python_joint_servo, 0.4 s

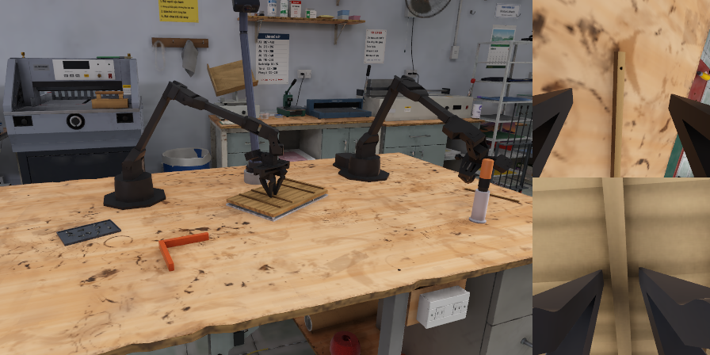R joints 66 31 81 0 68 37, 255 -28 796, 0 -1 -100, 49 -87 0, 22. L joints -16 25 93 -37 81 20, 408 693 834, -39 50 -77, -26 74 62, 59. Camera 1417 -471 1230, -90 33 -29, 34 94 1
right.servo_j([1.155, 0.546, 1.413, -0.001, 1.189, 0.639])
right.gripper.move(0.022)
left.servo_j([-0.275, 0.439, 1.631, -0.640, 1.412, 0.347])
left.gripper.move(0.059)

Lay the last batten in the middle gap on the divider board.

right.servo_j([1.158, 0.476, 1.390, 0.052, 1.345, 0.639])
right.gripper.move(0.052)
